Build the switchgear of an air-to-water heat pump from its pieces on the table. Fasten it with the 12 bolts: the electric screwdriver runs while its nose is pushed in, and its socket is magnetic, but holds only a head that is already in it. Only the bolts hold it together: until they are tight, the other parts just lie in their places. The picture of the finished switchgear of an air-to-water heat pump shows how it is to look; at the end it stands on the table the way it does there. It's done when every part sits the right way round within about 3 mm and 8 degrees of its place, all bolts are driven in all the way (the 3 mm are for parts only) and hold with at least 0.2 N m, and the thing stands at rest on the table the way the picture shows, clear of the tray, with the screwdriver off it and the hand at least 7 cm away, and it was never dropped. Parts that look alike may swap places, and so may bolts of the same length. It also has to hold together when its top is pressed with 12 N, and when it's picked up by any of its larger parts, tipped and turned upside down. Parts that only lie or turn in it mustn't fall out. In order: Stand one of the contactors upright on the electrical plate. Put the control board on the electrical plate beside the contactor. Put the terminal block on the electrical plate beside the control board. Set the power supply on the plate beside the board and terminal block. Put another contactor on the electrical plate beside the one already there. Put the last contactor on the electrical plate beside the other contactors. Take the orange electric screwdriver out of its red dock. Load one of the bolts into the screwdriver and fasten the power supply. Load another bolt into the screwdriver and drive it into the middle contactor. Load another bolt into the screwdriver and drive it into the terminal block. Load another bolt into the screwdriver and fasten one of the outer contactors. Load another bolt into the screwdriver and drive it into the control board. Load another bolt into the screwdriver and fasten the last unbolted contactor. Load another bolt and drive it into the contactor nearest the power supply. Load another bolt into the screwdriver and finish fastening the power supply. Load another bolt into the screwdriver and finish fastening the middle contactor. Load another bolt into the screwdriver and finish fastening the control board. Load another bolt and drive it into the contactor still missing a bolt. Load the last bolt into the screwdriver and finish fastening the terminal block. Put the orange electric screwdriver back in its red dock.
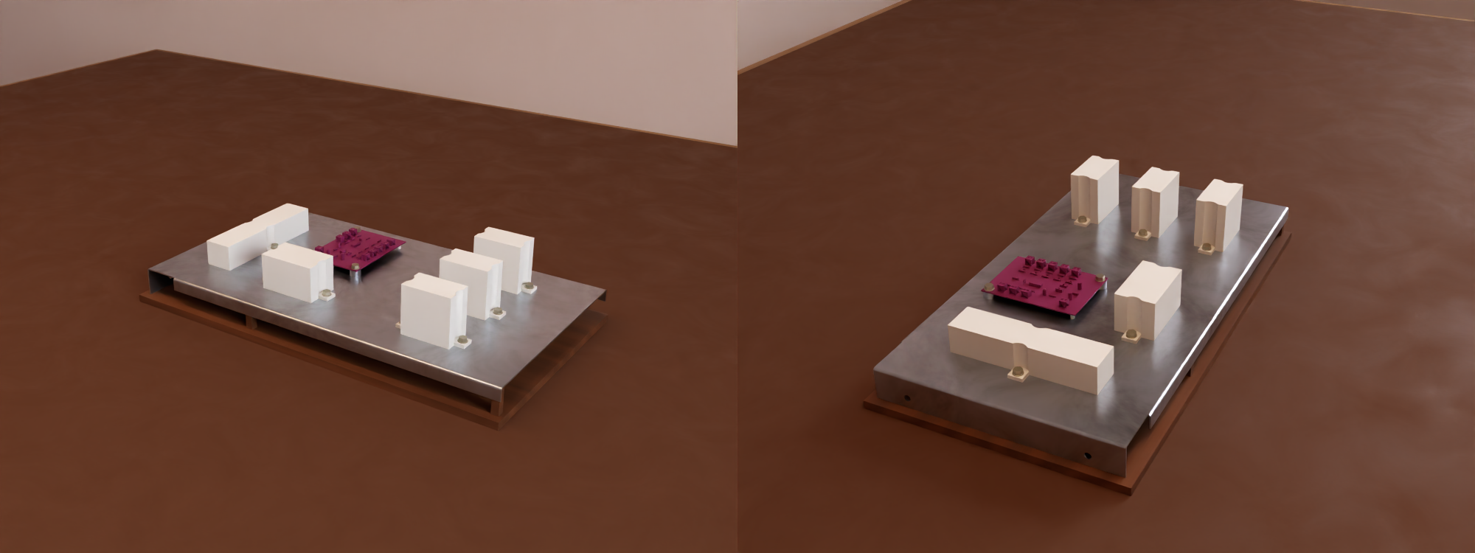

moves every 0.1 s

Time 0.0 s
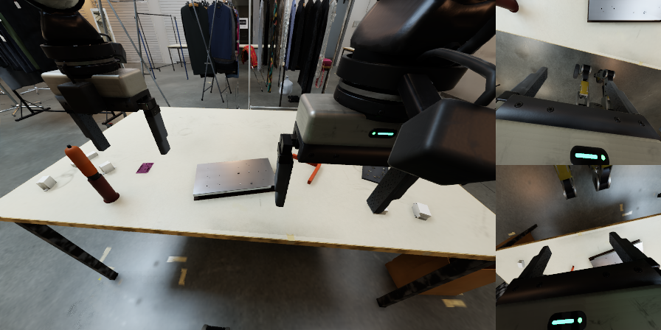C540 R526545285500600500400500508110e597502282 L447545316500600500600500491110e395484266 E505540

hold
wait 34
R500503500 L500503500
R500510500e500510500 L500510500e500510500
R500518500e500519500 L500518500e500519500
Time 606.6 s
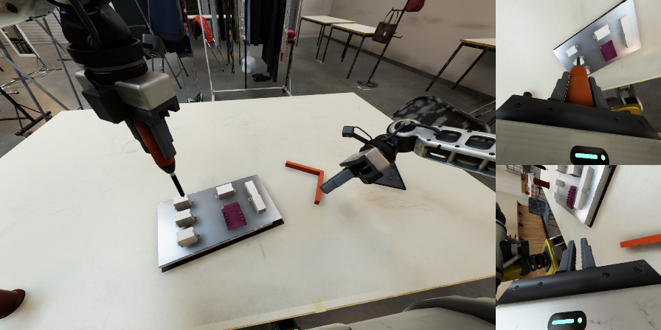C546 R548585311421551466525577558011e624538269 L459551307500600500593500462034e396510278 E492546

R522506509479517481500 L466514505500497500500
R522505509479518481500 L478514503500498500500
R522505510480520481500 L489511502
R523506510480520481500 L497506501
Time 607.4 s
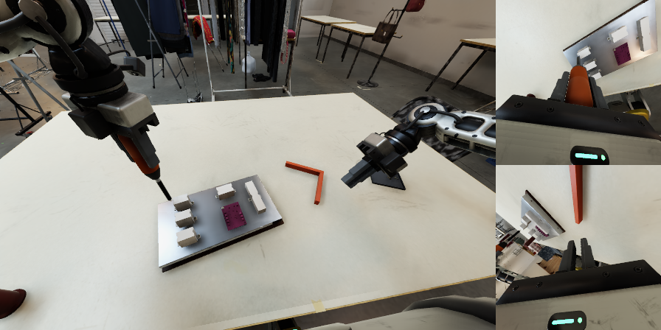C546 R568591320437573474578559478011e625536267 L450558309500600500594500465034e389516272 E492546

R522506510484525483500
R522505510485525483500
R522504510485525483500
R522504510486526484500
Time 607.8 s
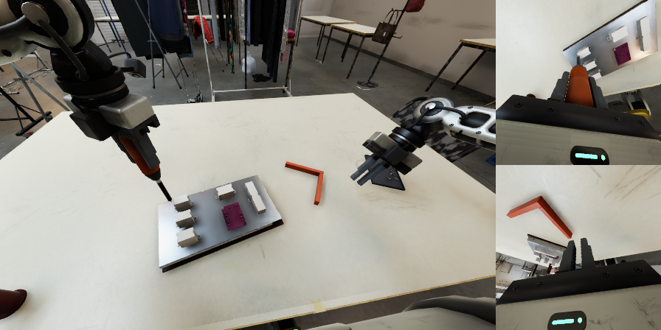C546 R577593325448582478573529438011e624535268 L450558309500600500594500465034e389516273 E492546

R522505510488527485500
R523505510489528485500
R523505511489528485500
R523504511490528485500
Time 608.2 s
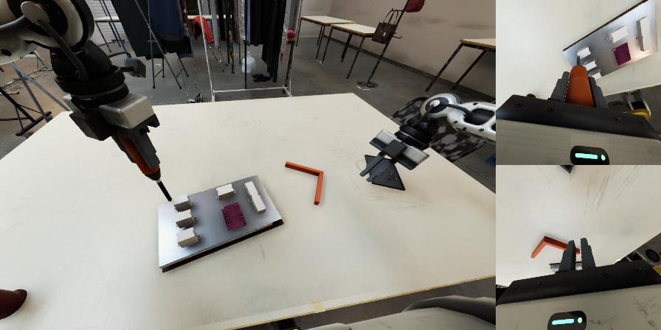C546 R588595329459589483543503410011e624535268 L450558309500600500594500465034e389516273 E492546

R522504511491529486500
R523504511492530487500
R523504511493530487500
R523504510494530487500
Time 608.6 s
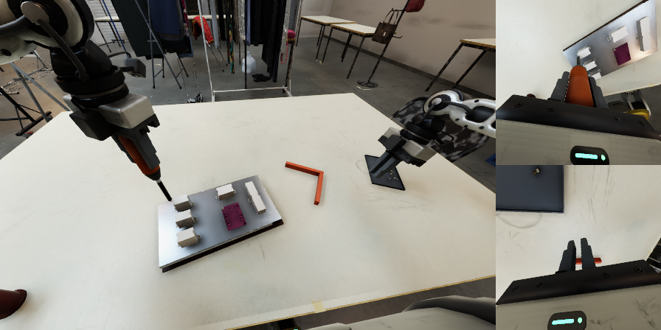C546 R598597334471595488498487401011e624535270 L450558309500600500594500465034e389516272 E492546

R524504510495531487500
R525504509496531488500
R524504510498532489500
R523503510499532489500
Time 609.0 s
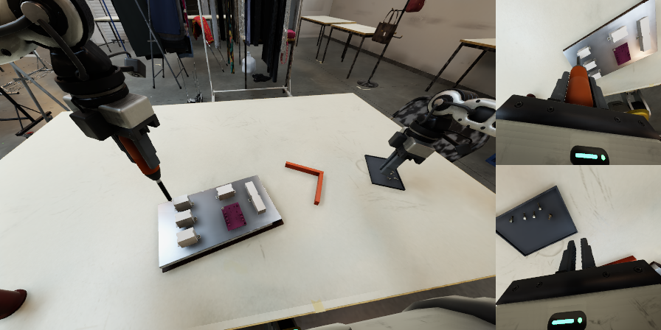C546 R608598338484598494450487414011e623535270 L450558309500600500594500465034e389516273 E492546

R522503510499532489500
R522503511500532490500
R521505510501529491500e499497504
R518509508502525493500
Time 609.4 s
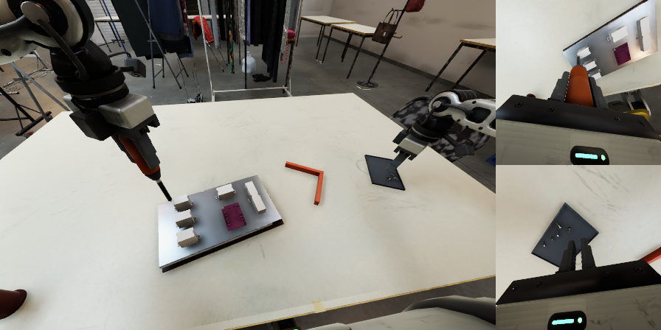C546 R618600343496600499417496445011e623534272 L450558309500600500594500465034e389516273 E492546

R513511505502518495500
R507514502500510497500
R503511501
R500506500
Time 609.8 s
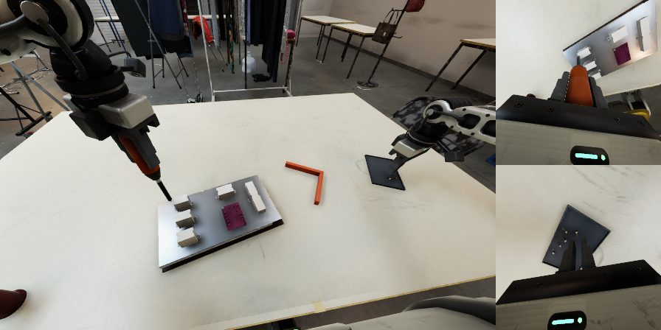C546 R620605344500600500410500457011e622535273 L450558309500600500594500465034e389516272 E492546

R500502500501500500500
R500501500
hold
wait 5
R500499500 L500498500
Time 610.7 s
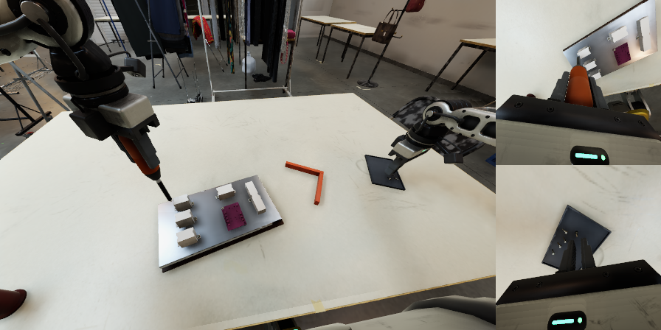C546 R620605344500600500410500457011e622535273 L450558309500600500594500465034e389516273 E492546

hold
Re501508499 Le502505500
Re501513498 Le503509500
Re501514498
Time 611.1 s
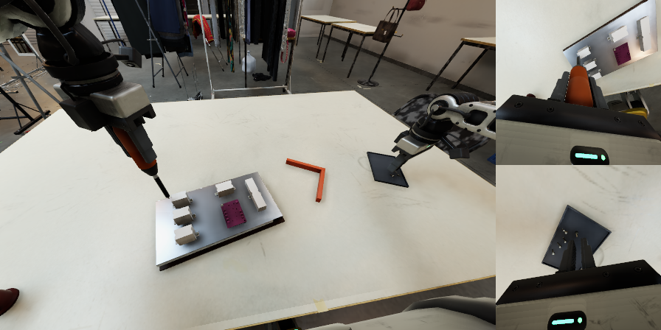C546 R620601344500600501410500457011e623533272 L450553309500600500594500465034e389513272 E492546

R500499500e501511499 Le503507500
L500499500
Re500506500
hold
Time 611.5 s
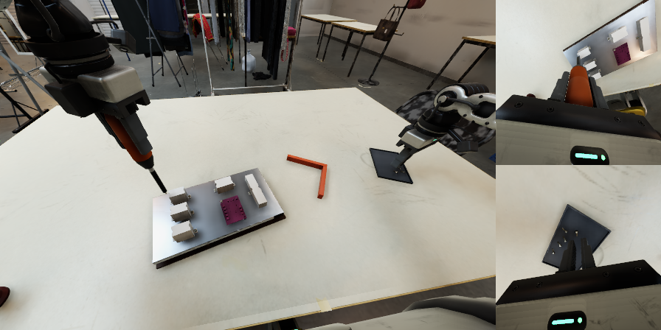C546 R620596344500600500410500457011e623532272 L450549309500600500594500465034e390511272 E492546

hold
hold
hold
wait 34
L500500500
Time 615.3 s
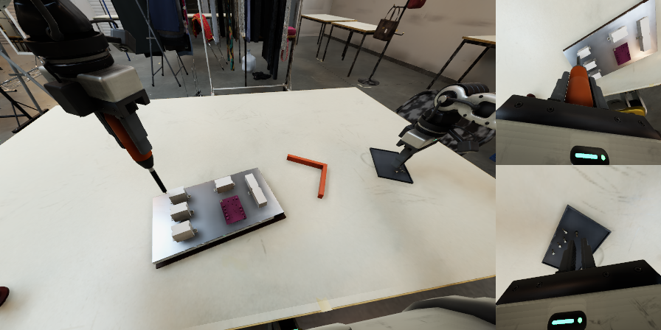C546 R620596344500600500410500457011e623533272 L450549309500600500594500465034e390511272 E492546

L500502500
L500506501
L500512501
L500515500
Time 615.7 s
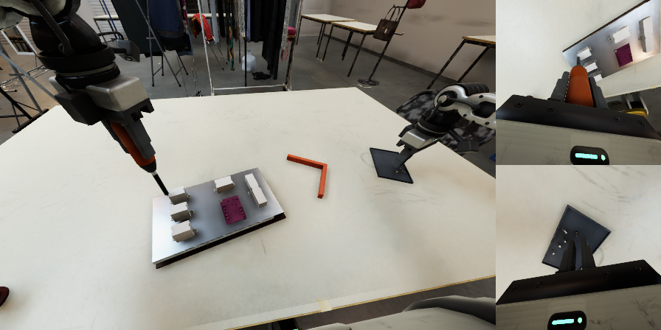C546 R620596344500600501410500457011e623533272 L450553309500600500594500465034e390513273 E492546

L500515500
L500512500
L500508500
L500505500
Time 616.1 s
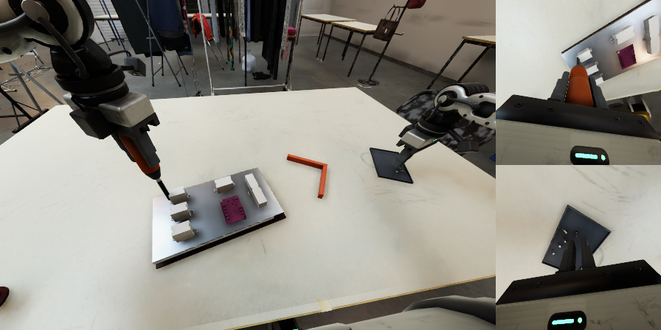C546 R620596344500600501410500457011e623533272 L450558309500600500594500465034e389516273 E492546

L500503500
L500502500
hold
L500500500
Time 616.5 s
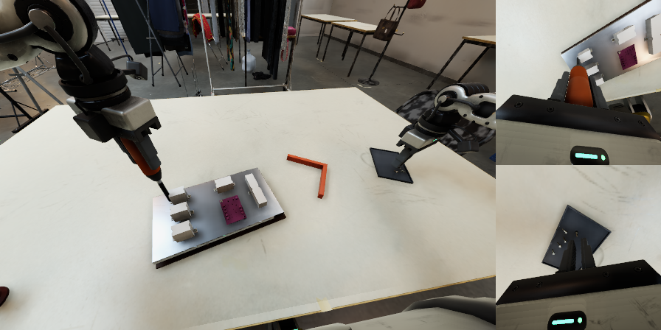C546 R620596344500600501410500457011e623533272 L450559309500600500594500465034e389516273 E492546

hold
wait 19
L500500500
R500502500 L501502500
R500504500 L501504500
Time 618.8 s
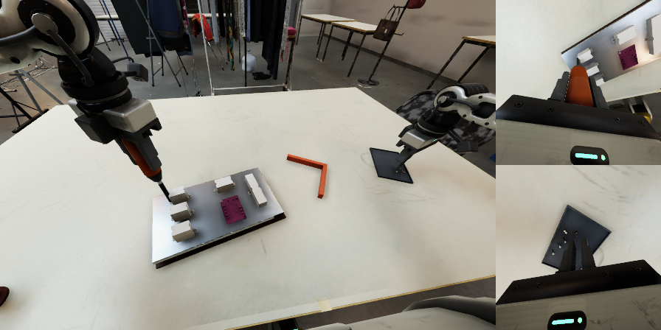C546 R620597344500600501410500457011e623533272 L450560309500600500594500465034e389517273 E492546

R501507500499499500500 L500505500
R501508500499498500500 L500507500
R500508500
R500508500 L500505500
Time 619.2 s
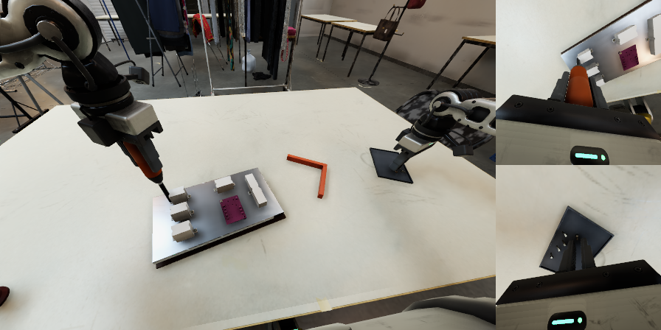C546 R620600344500600500411500455011e622534273 L450561309500600500594501465034e389517273 E492546

R501507500 L500505500
R500506501
R500504501 L500505500
R500503501
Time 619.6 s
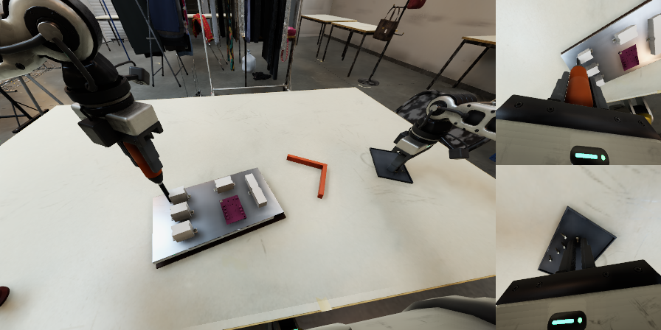C546 R621602344500600500411500455011e622534273 L450561309500600500594501465034e389517273 E492546

L500506500
hold
hold
R500502500500499500489 L500506500
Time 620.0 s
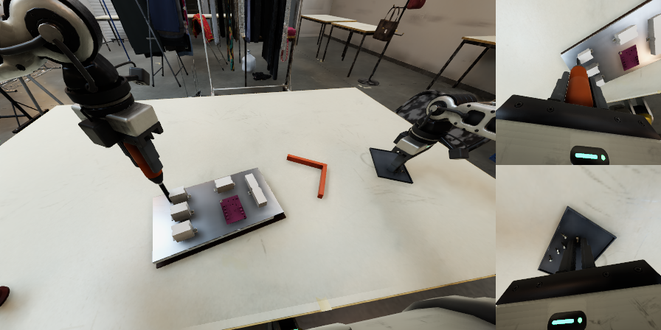C546 R621602344500600500411500455008e622534273 L450562309500600501594501465034e389517273 E492546

hold
L500506500
hold
L500507501
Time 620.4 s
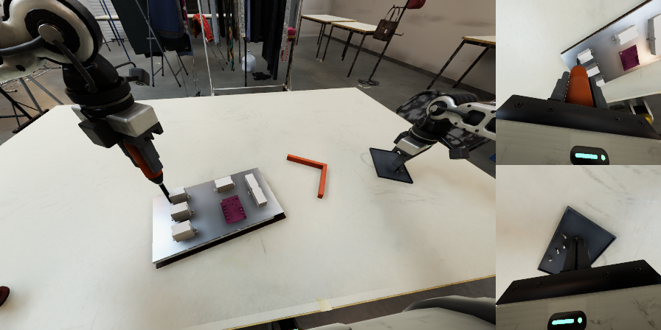C546 R621602344500600500411500455002e622534273 L450562309500600501594501465034e389517273 E492546

hold
hold
hold
L500506500
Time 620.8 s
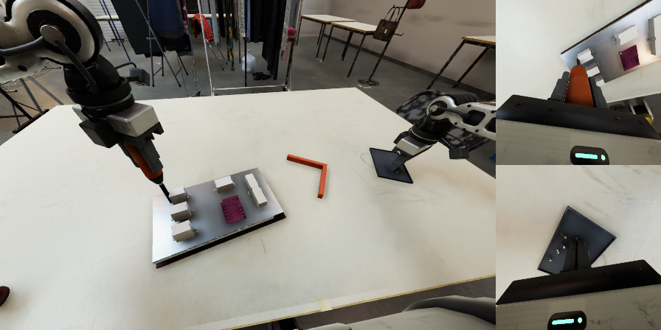C546 R621602344500600500411500455002e622534273 L450562309500600500594500465034e389518273 E492546

hold
hold
hold
hold
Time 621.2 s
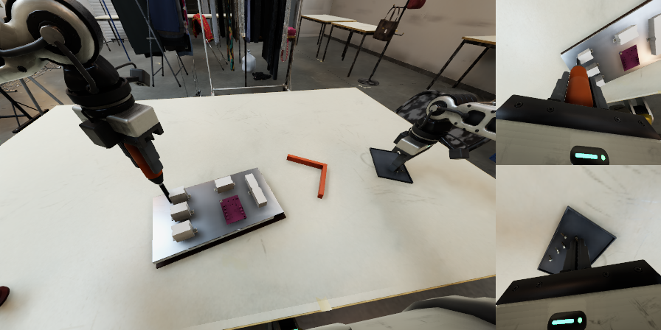C546 R621602344500600500411500455002e622534273 L450562309500600501594501465034e389518273 E492546

hold
hold
hold
hold
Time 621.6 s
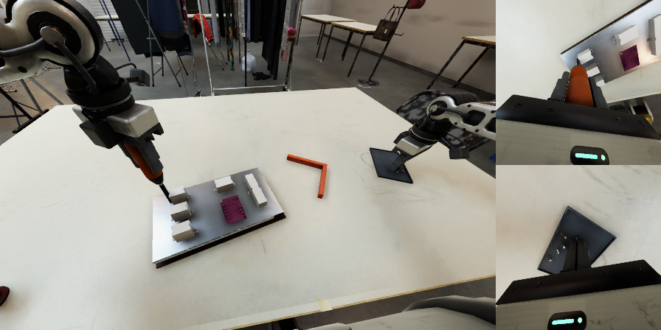C546 R621602344500600500411500455002e622534273 L450562309500600500594500465034e389518273 E492546

L500505500500500500500
hold
hold
hold
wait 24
